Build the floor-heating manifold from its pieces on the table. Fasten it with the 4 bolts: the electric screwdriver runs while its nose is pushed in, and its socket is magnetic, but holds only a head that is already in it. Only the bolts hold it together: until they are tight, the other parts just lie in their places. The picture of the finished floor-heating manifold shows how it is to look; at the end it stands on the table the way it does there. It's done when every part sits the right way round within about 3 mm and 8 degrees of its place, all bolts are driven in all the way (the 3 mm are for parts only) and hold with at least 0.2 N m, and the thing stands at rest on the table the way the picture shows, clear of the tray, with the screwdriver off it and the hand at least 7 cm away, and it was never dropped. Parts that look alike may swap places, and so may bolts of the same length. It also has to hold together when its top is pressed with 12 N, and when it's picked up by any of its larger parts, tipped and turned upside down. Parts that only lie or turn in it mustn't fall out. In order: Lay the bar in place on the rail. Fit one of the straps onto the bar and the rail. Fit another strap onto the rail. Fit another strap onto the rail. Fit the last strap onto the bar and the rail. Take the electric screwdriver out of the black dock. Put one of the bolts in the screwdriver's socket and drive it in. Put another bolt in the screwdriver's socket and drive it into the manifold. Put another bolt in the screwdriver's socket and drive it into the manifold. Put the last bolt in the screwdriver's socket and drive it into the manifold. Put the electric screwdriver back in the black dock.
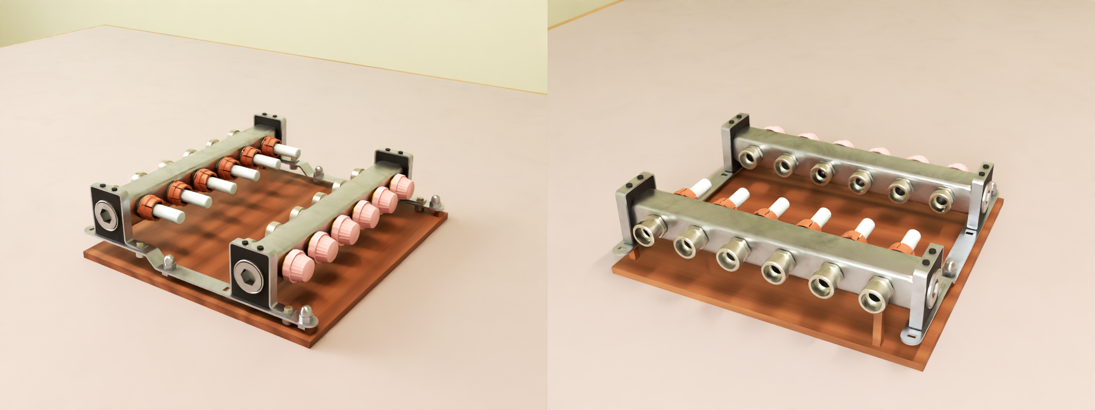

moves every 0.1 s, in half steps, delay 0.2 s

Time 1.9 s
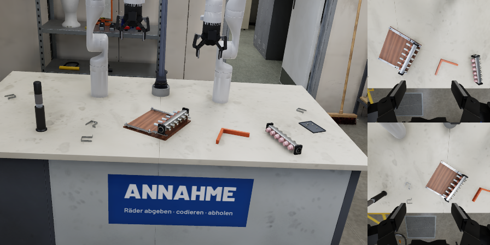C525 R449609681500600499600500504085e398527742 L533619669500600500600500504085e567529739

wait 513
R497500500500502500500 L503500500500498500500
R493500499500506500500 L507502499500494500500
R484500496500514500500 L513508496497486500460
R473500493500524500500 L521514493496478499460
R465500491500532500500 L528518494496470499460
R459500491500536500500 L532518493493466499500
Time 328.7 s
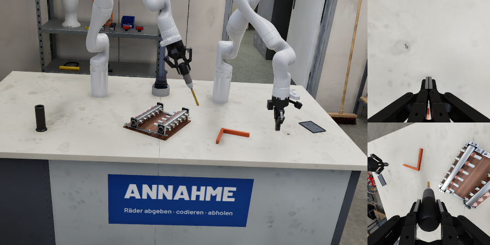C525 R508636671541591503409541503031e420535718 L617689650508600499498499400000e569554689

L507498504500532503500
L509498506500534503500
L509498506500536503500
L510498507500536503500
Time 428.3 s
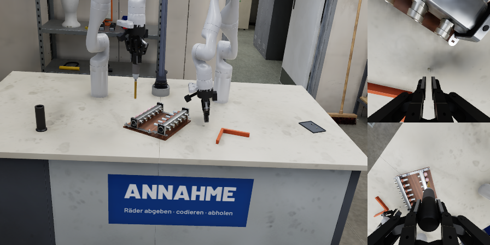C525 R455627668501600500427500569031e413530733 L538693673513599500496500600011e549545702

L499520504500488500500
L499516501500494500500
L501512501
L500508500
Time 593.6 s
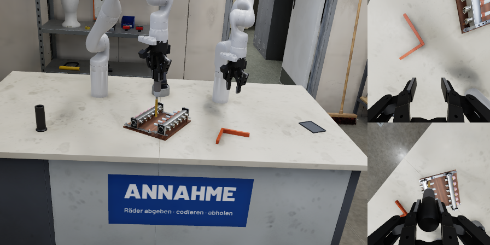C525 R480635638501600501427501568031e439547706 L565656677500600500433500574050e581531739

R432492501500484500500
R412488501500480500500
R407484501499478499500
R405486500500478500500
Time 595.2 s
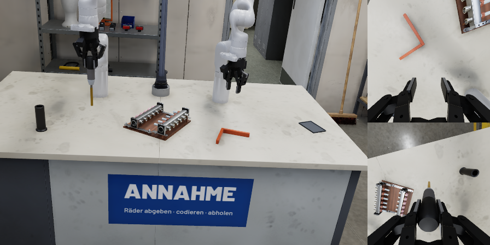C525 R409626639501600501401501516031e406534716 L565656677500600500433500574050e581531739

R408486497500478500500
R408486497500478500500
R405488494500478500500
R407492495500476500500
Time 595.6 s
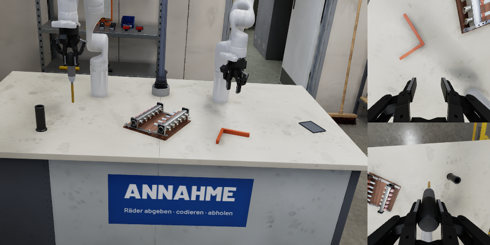C525 R389624639501600501400501500031e401534715 L565656677500600500433500574050e581531739

R405492500500478500500
R409492501500478500500
R412494501500480500500
R431506499499484501500
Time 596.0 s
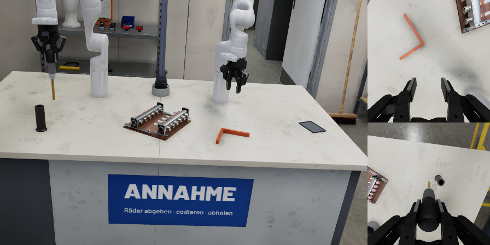C525 R370622638501600502401501483031e394535712 L565656677500600500433500574050e581531739

R452518498499488501500
R479534499
R492546500
R500554500
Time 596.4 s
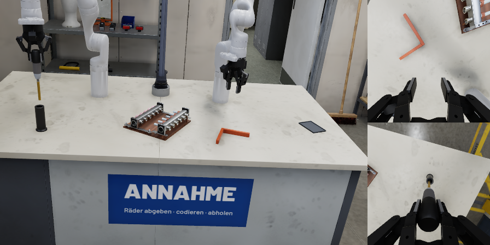C525 R357625638500600501404501472031e388536709 L565656677500600500433500574050e581531739

R500558500
R501562501
R501564501
R501564501
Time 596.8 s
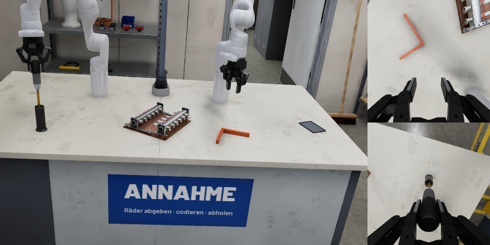C525 R356637638500600502404500472031e387537707 L565656677500600500433500574050e581531739

R499560501
R499548501
R499538501
R501526501
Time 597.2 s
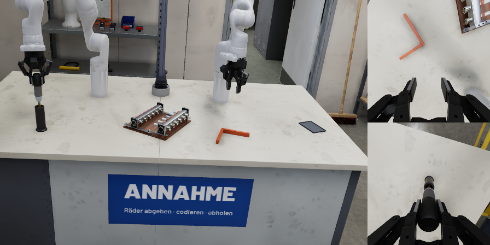C525 R356652639500600502404501472031e386540703 L565656677500600500433500574050e581531739

R499520501
R500512500
R501506499
hold
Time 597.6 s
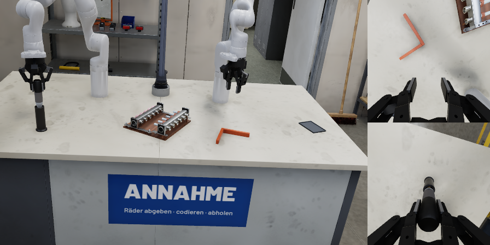C525 R356656639500600501404500472031e386540702 L565656677500600500433500574050e581531739

hold
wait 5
R500500500500498500524
hold
R499500501
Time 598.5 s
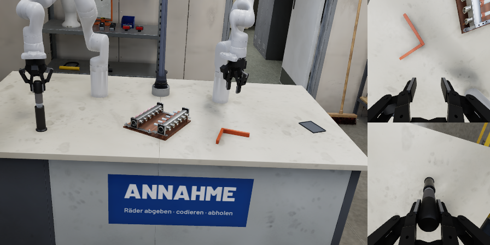C525 R356657639500600501404500472031e386541701 L565656677500600500433500574050e581531739

hold
hold
hold
hold
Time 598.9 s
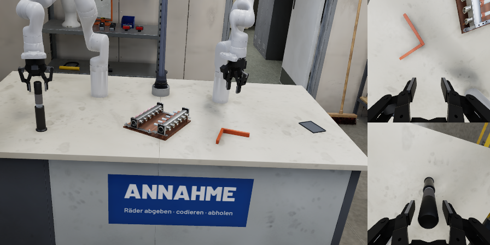C525 R356657639500600501404500471056e385541702 L565656677500600500433500574050e581531739

R501498499
R500492497
R499476499
R499460501
R500444500
R501442499
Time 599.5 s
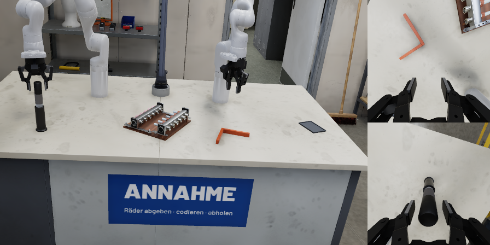C525 R356653639500600501404500471056e386540703 L565656677500600500433500574050e581531739

R500442497
R500452500
R499466501
R499482501
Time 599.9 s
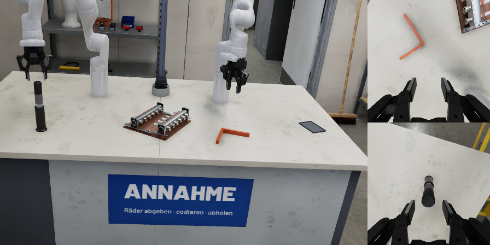C525 R356643639500600501404500471055e386538706 L565656677500600500433500574050e581531739

hold
hold
hold
hold
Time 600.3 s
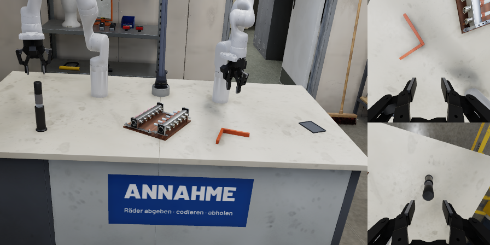C525 R356638639500600501404500471055e387538707 L565656677500600500433500574050e581531739

hold
hold
hold
hold
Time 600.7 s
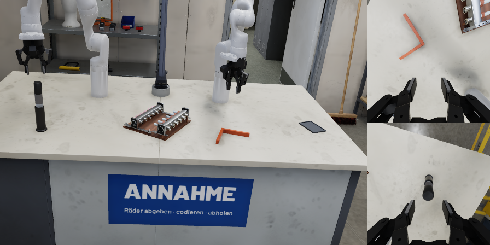C525 R356638639500600501404500471055e387538707 L565656677500600500433500574050e581531739

hold
hold
hold
hold
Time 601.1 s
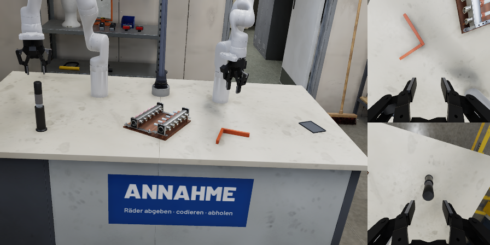C525 R356638639500600501404500471055e387538707 L565656677500600500433500574050e581531739

done
